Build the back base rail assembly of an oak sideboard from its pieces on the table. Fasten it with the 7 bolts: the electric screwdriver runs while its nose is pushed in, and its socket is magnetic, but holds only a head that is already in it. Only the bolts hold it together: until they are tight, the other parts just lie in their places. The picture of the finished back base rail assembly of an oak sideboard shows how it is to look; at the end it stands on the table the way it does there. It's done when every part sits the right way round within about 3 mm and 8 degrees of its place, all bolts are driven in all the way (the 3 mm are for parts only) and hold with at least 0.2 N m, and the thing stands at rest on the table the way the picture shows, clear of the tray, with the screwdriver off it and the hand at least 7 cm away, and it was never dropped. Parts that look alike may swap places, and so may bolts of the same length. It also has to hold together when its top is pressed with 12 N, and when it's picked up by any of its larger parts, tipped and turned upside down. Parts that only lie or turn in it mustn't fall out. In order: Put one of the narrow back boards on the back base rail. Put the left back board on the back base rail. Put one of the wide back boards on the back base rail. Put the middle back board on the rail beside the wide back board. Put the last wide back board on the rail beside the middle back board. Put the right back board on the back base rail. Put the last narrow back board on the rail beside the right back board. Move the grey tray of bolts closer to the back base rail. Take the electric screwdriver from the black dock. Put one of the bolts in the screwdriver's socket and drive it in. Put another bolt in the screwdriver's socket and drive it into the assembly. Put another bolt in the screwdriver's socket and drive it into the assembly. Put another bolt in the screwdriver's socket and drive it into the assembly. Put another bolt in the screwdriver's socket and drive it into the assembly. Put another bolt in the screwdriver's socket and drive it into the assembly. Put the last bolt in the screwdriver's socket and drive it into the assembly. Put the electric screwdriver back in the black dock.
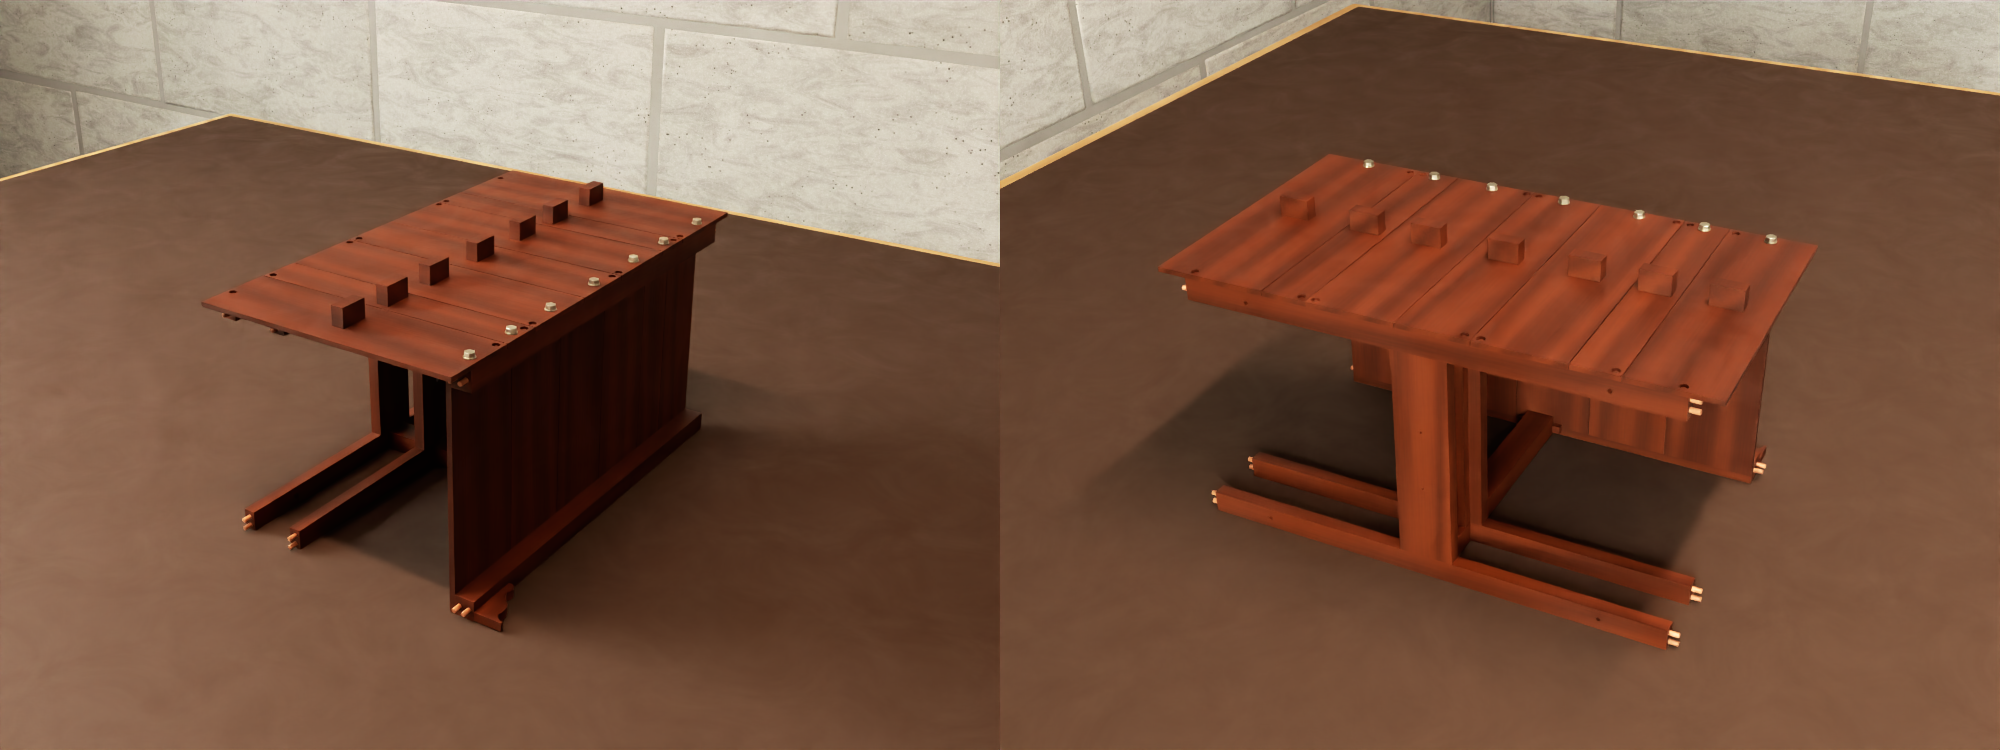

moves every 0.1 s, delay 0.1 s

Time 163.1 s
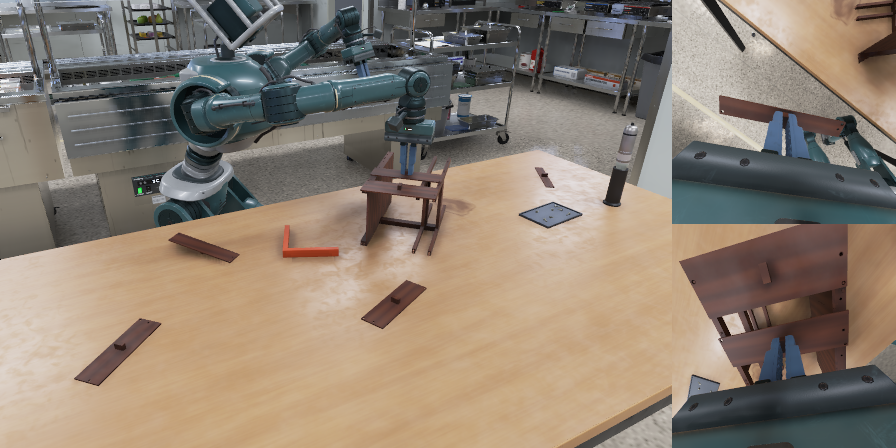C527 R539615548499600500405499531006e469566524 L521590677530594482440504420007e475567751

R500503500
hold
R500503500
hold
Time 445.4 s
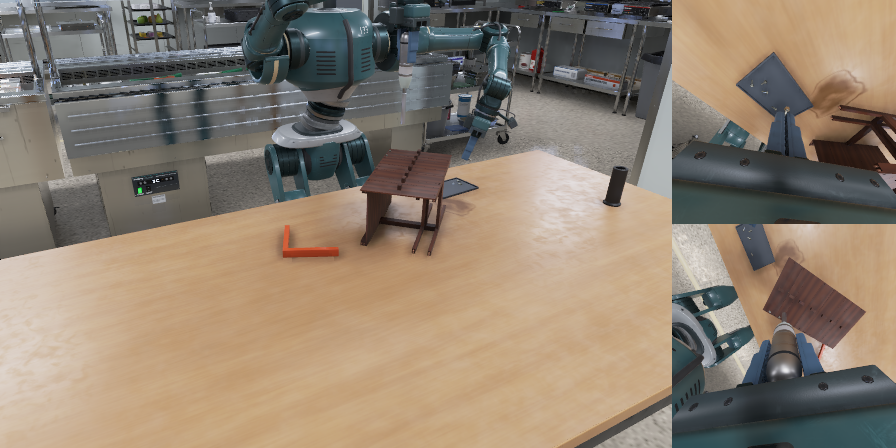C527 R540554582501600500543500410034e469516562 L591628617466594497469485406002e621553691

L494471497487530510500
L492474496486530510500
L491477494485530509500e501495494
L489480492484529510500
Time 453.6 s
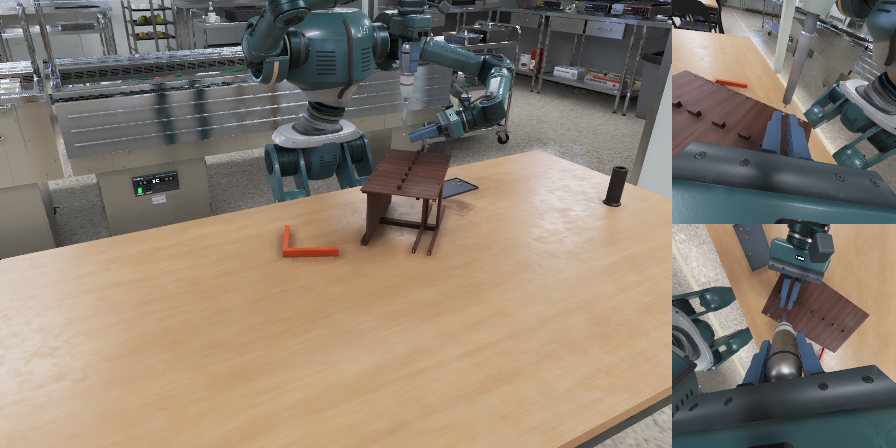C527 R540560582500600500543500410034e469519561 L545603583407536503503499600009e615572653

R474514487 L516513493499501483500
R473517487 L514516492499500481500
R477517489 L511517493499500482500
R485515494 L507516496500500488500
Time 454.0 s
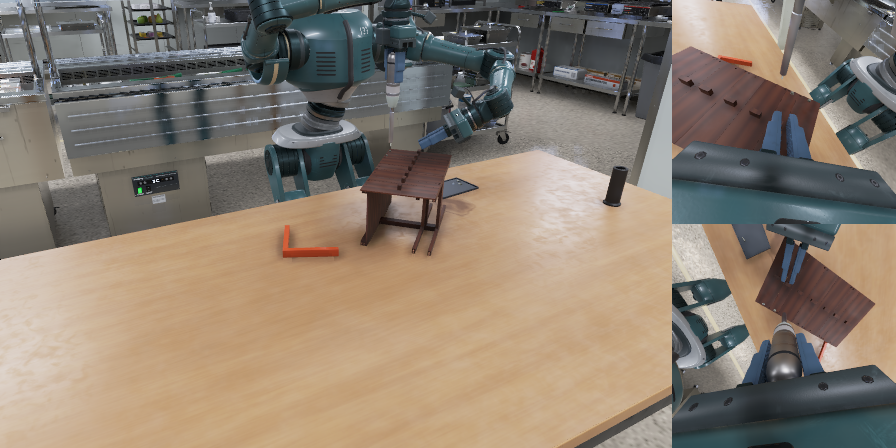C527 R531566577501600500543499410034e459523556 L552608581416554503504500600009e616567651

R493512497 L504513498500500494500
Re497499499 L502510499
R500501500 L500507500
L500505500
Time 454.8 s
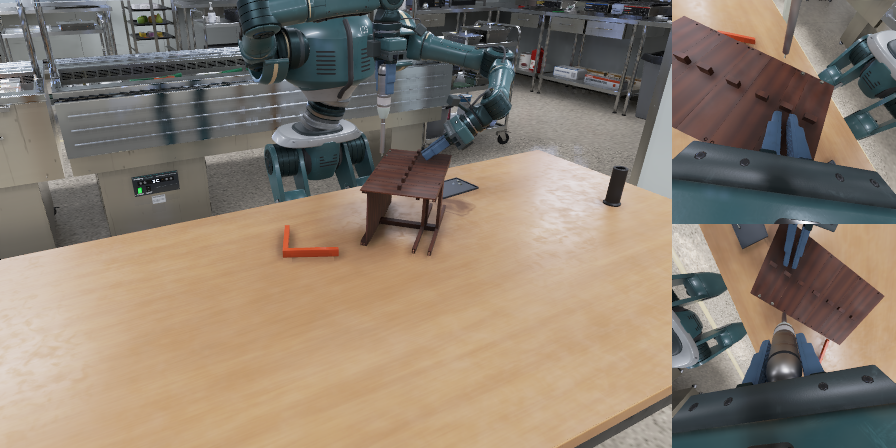C527 R526571575501600500543500410034e455525554 L554614579423563503504500600009e615566649

hold
hold
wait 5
L500504501500500499500
hold
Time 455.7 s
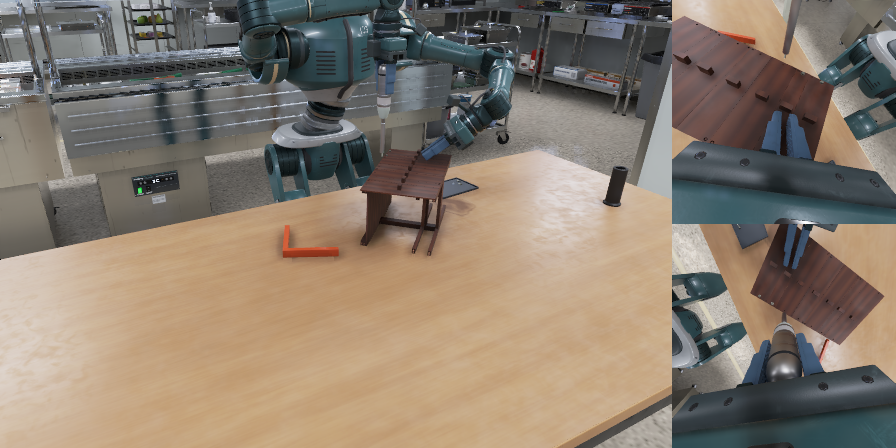C527 R527571575501600500543500410034e455525554 L554614579423563503504500600009e615566649

hold
hold
hold
hold
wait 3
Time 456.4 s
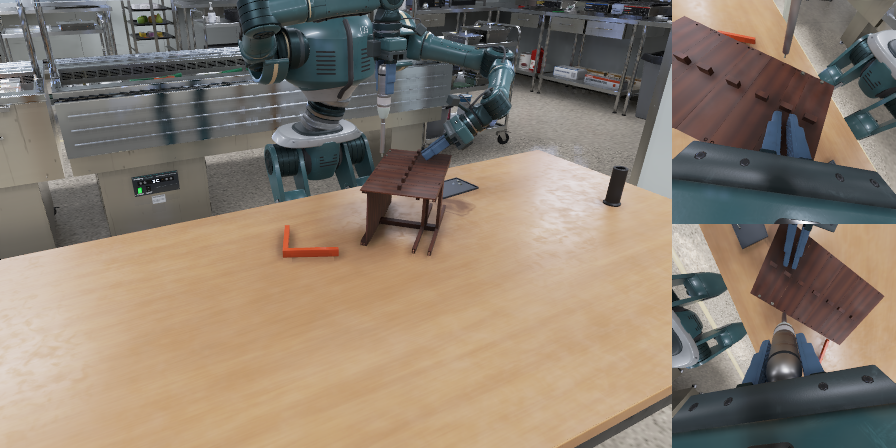C527 R526571575501600500543500410034e455525554 L554614579423564503504500600009e615566649

hold
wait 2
R502502500
R504505500
R504506500
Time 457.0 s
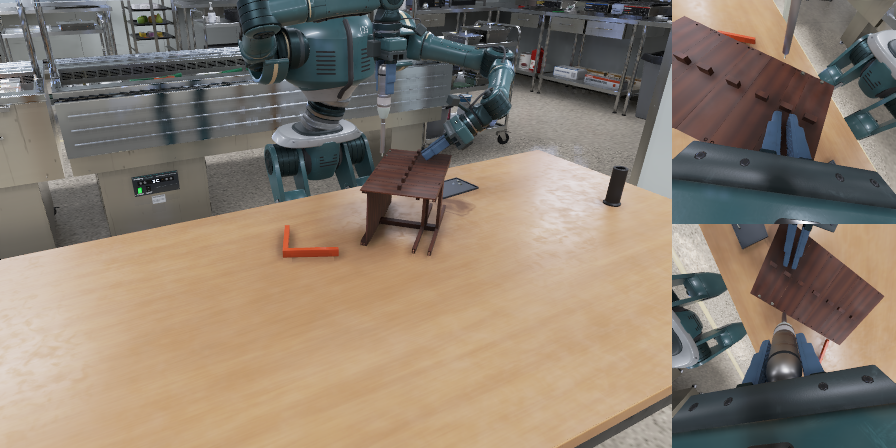C527 R527572575501600500543500410034e455525554 L554614579423564503504500600009e615566649

R503505500
R501503500
R500502500
R500501500
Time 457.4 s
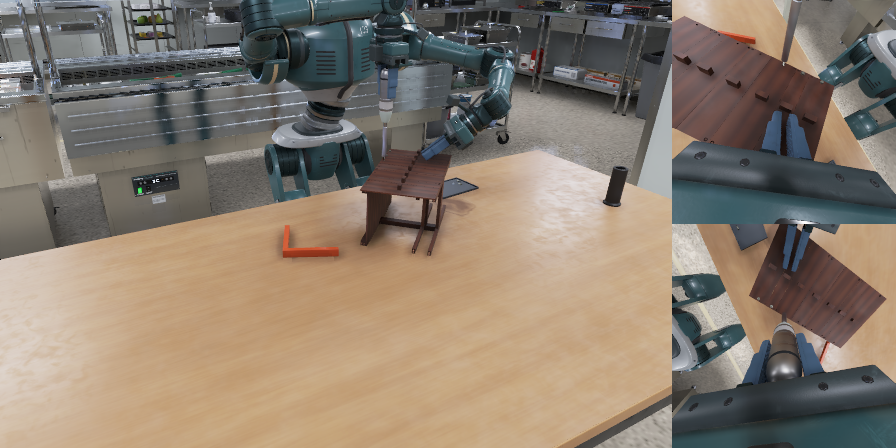C527 R528574575501600500543500410034e456526553 L554614579423564503504500600009e615566649

hold
hold
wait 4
R500500500
R500503500
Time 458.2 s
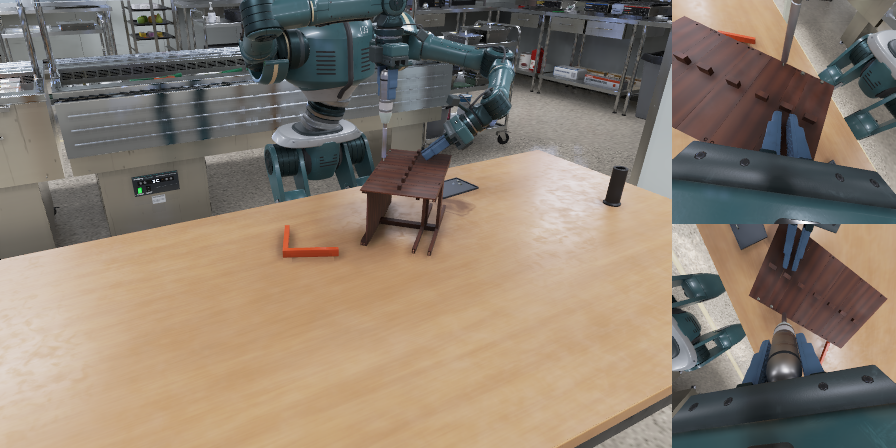C527 R528575576500600500543500410034e456526553 L554614579423564503504500600009e615566649

R500505499
R500506499
R501506500
hold
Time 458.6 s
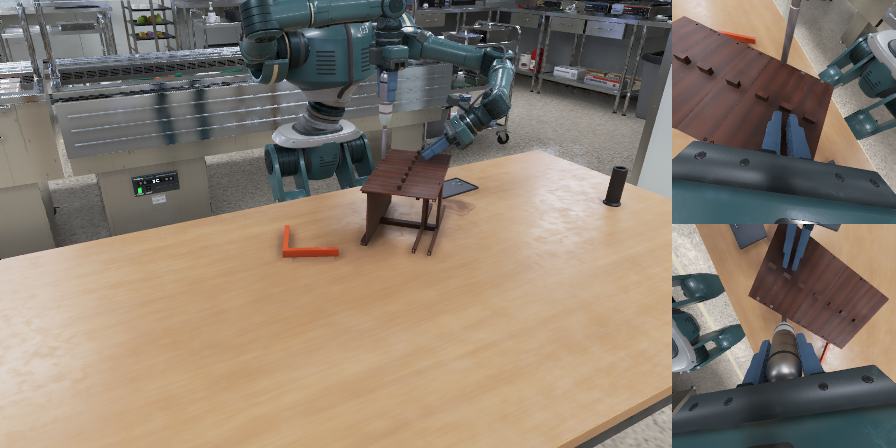C527 R528576575501600500543500410034e456527553 L554614579423564503504500600009e615566649

hold
R500504499
hold
hold
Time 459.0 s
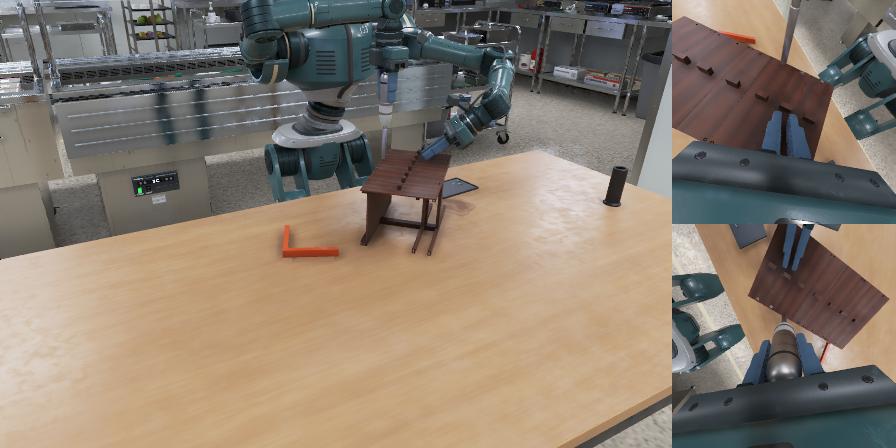C527 R528576575500600500543500410034e456527553 L554614579423564503504500600009e615566649

R501505500
hold
hold
hold
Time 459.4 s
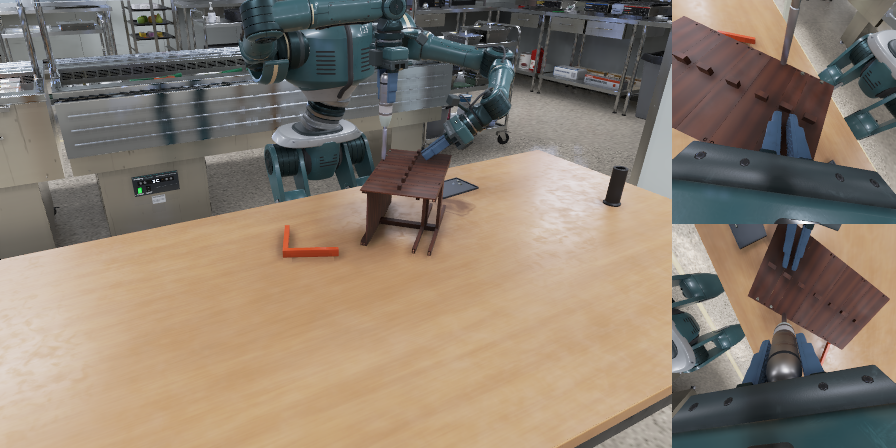C527 R528577576500600500543499410034e456527553 L554614579423564503504500600009e615566649

hold
hold
hold
R500505499
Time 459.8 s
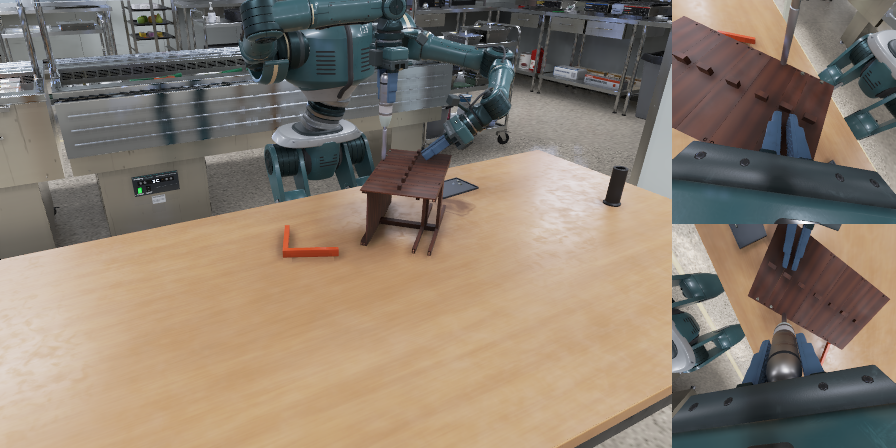C527 R528577576500600500543499410034e456527553 L554614579423564503504500600009e615566649

hold
hold
hold
R501505500
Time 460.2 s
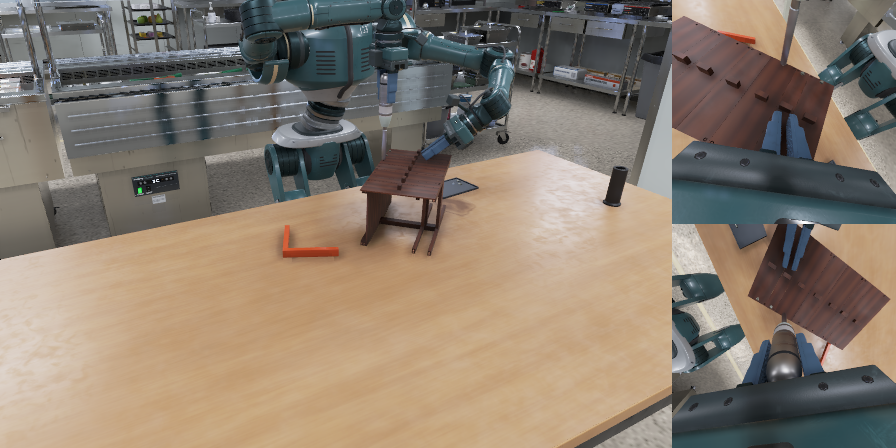C527 R528577575501600500543500410034e456528553 L554614579423564503504500600009e615566649

hold
hold
hold
hold
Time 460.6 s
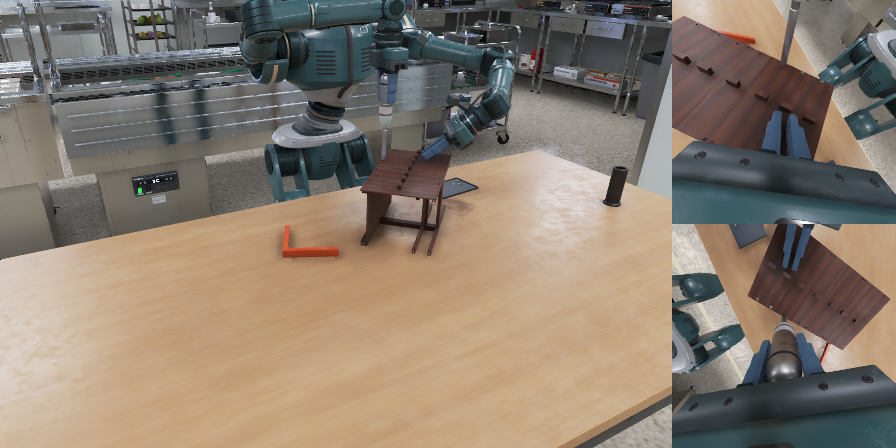C527 R528577576500600500543499410034e456528553 L554614579423564503504500600009e615566649

hold
R500505500
hold
hold
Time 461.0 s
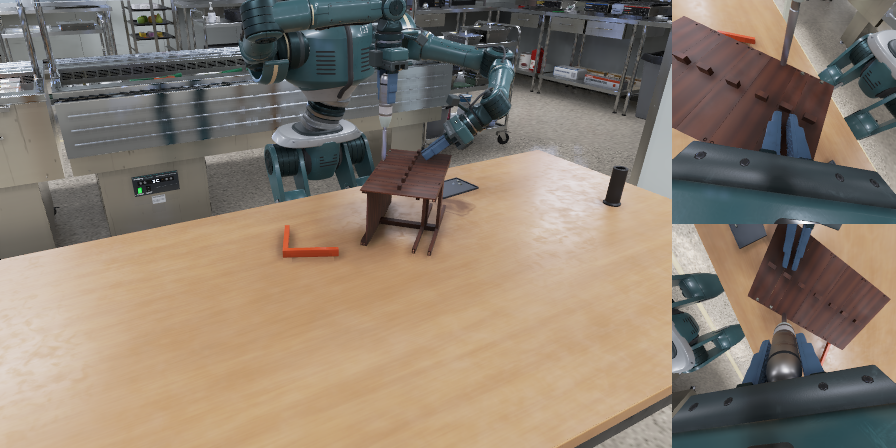C527 R528577576501600499543499410034e456528553 L554614579423564503504500600009e615566649

hold
R501505499
hold
hold
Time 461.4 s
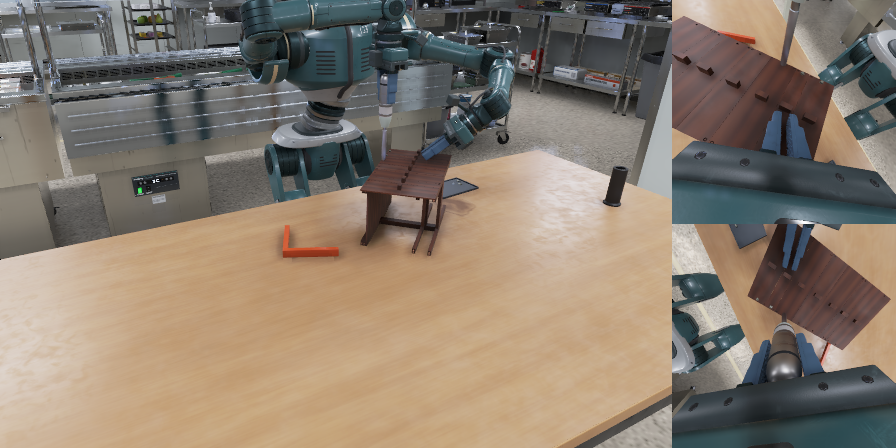C527 R528577575500600500543500410034e456528553 L554614579423564503504500600009e615566649

R500505500
hold
hold
hold
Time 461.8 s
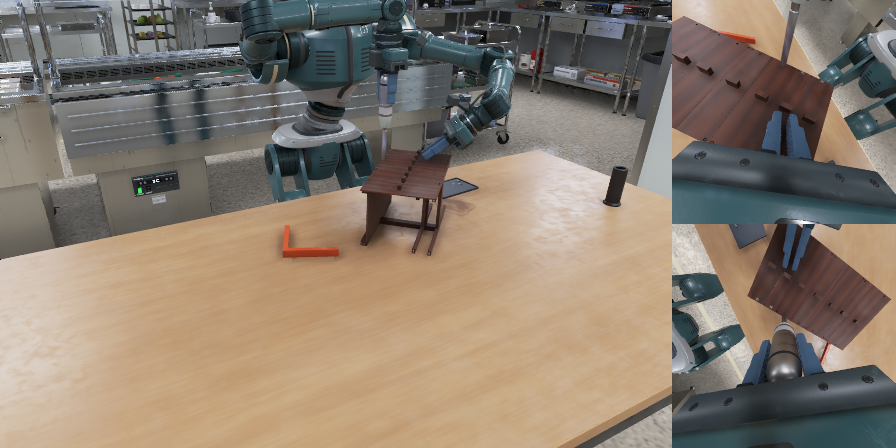C527 R528577576501600499543499410034e456528553 L554614579423564503504500600009e615566649

R501505499
hold
hold
R500505500
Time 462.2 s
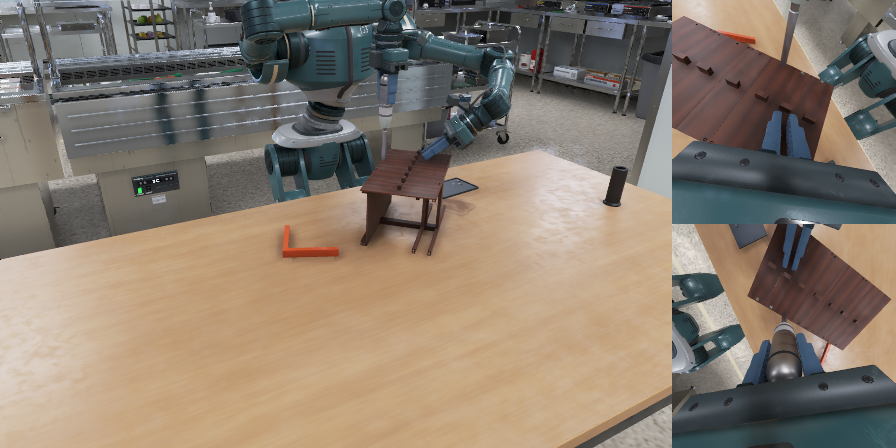C527 R528578575500600500543500410034e456528553 L554614579423564503504500600009e615566649

hold
hold
hold
R501505499500501500500
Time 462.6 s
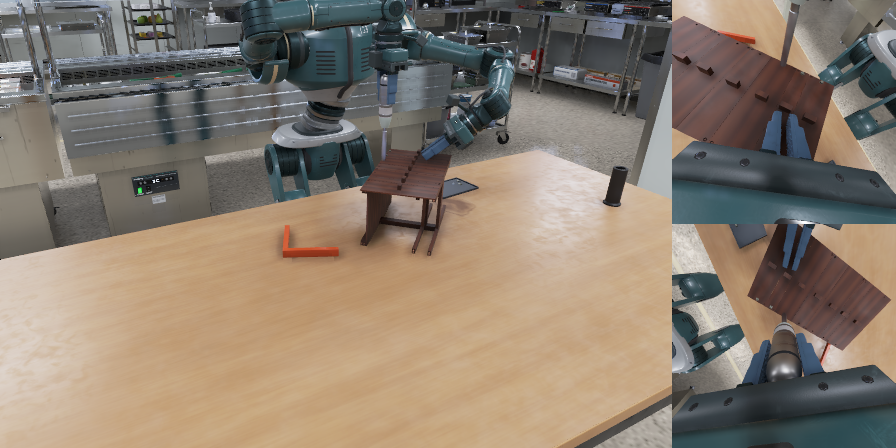C527 R528578576501600499544499410034e456528553 L554614579423564503504500600009e615566649

hold
hold
hold
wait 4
Re510555488
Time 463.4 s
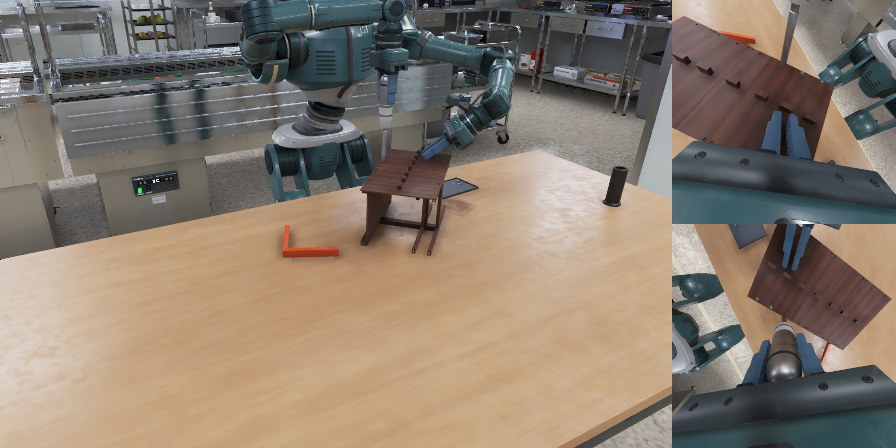C527 R528578576500600500543499410034e456528553 L554614579423564503504500600009e615566649

hold
R500506498
R500501499e497497499
R500496500e497491501
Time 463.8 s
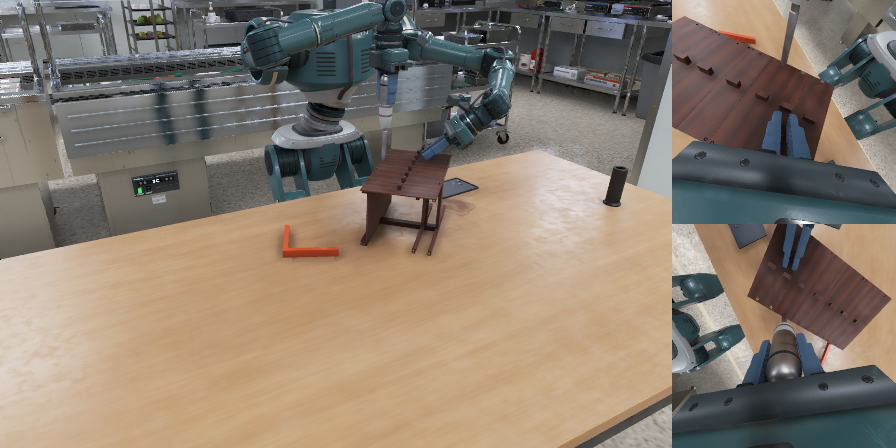C527 R528578576500600500543499410034e459541550 L554614579423564503504500600009e615567649

R500493499e496487502
R499490499
R497486499e494485502
R496489499
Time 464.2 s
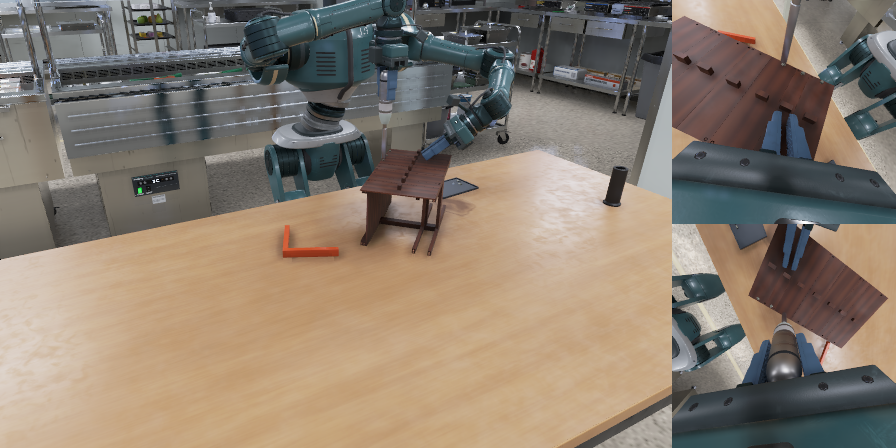C527 R527574575501600500543499410034e458537551 L554614579423564503504500600009e615567649

R497493499e495491501
hold
R500499500
hold
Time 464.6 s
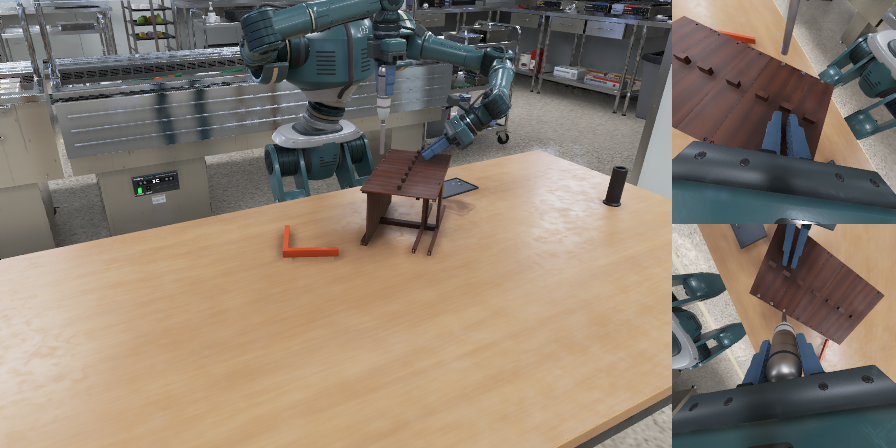C527 R526572575501600499543499410034e457533551 L554614579423564503504500600009e615566649

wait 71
R502495501 L500503501
R505488502 L500500501
R511479506e510482508 L500494501
R518473510e515472514 L500486500500500500503
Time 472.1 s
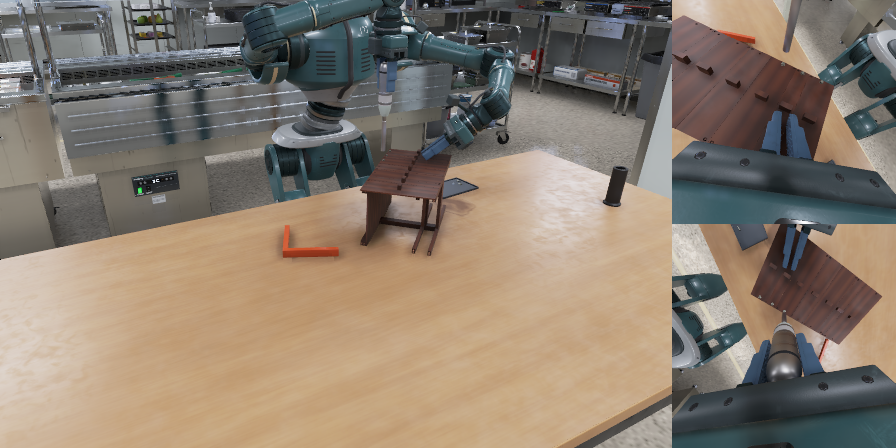C527 R528569576500600500543500410034e458532552 L554614579423564503504500600009e615566649

R523469513 L500480500501499499503
R523471513e522477517 L501478501504497496503
R519476511500500499500e516477516 L503478503508494493503
R514483508 L506477508512490489497
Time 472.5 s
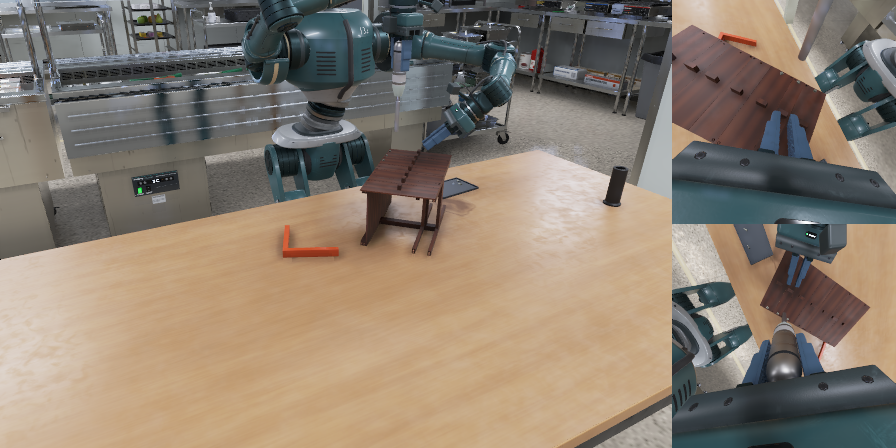C527 R537557581500600500543500410034e466522558 L554606580426567503501496600012e616563649

R508490504e506490508 L511486516515486485500
L517498524517483482500
L520513531517481481505
L522523535516480481500
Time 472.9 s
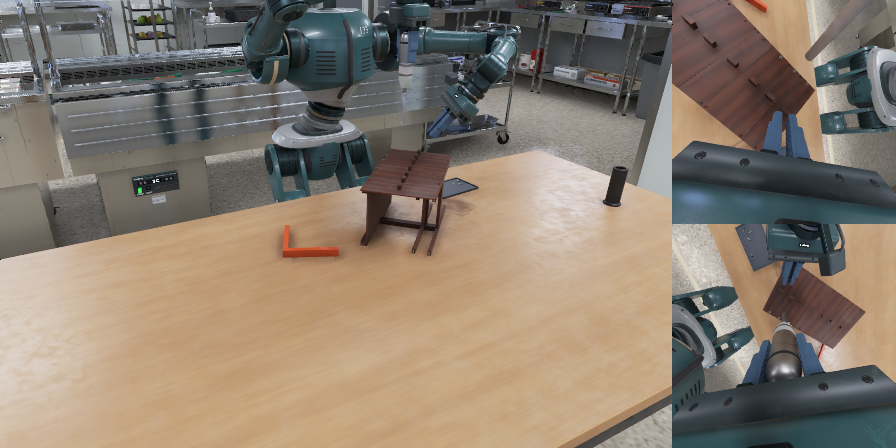C527 R540554583501600500543499410034e469516562 L560602587441581505476476594007e618553653

L523530535514480482500
L523534534512481482500e505495521
Re500500500 L523536535511481482500
L522536535509481483500e503500520
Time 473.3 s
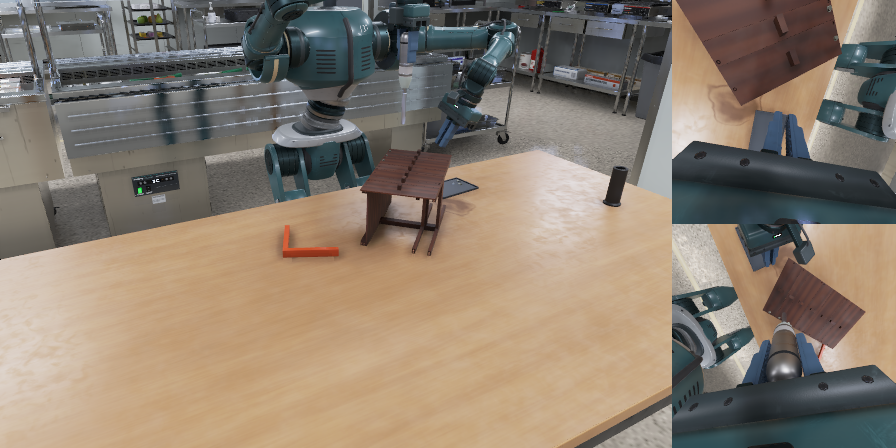C527 R540554582501600500543499410034e469516562 L569615602462592508444470577007e620550664

L522537534508481484500
L522535533506481483500
L521537533506481484500
L522537532505481484500
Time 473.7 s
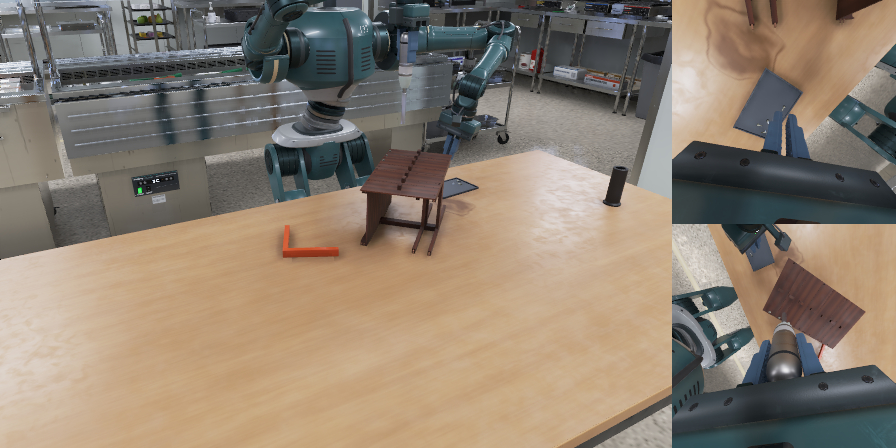C527 R540554582501600500543499410034e469516562 L578631616483598511419480555007e621551672

L520536530503482485500
L517534526502484486500
L513529520501488489500
L508523512501493493500e500513502
